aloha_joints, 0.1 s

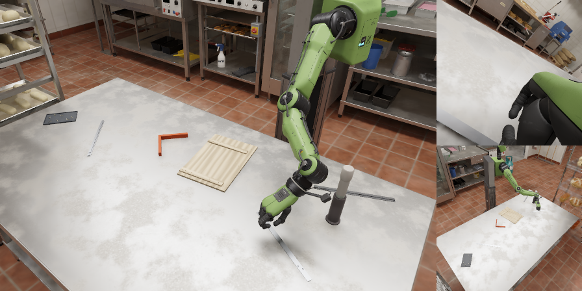R joints 20 48 51 -74 82, 393 -700 43, -6 -12 -99, -20 -97 13, 4, tips 17 33 107, 18 60 108, 7 44 74, -10 40 66. Torso joints 703. Base. Camera 844 -1218 845, -66 47 -59, 58 82 0
[0.351, 0.837, 0.883, -1.295, 1.433, 0.04, 0.017, 0.033, 0.107, 0.018, 0.060, 0.108, 0.007, 0.044, 0.074, -0.010, 0.040, 0.066, 0.703, 0.000, 0.000, 0.000]

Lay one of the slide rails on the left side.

[0.384, 0.822, 0.806, -1.243, 1.417, 0.04, 0.017, 0.033, 0.106, 0.018, 0.061, 0.108, 0.007, 0.044, 0.074, -0.010, 0.040, 0.066, 0.703, 0.000, 0.000, 0.000]
